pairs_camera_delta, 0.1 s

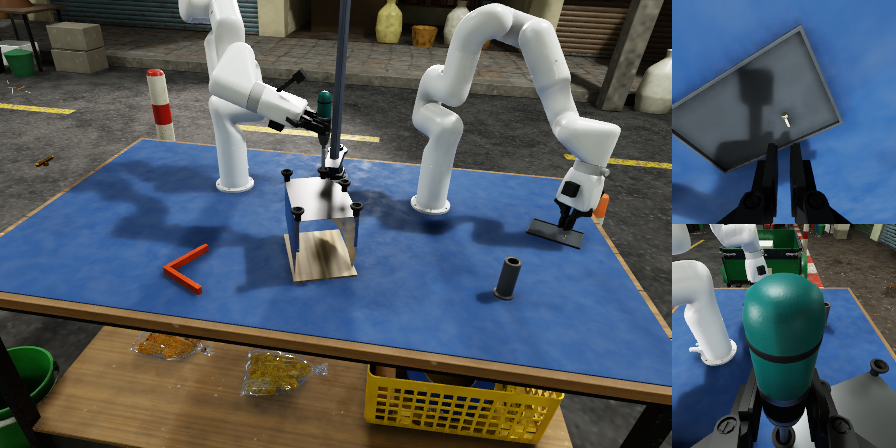R -42 -251 1111, 92 38 6, -15 52 -84, 34. L 661 -9 1270, -15 90 42, 47 44 -77, 10. Camera 705, 4 -85 -53

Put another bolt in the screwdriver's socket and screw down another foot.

R: position x=+0 y=+5 z=+3 grip=-10 | L: position x=+2 y=+5 z=-2 rotation rx=+0.7 ry=-8.5 rz=-2.9 grip=+1
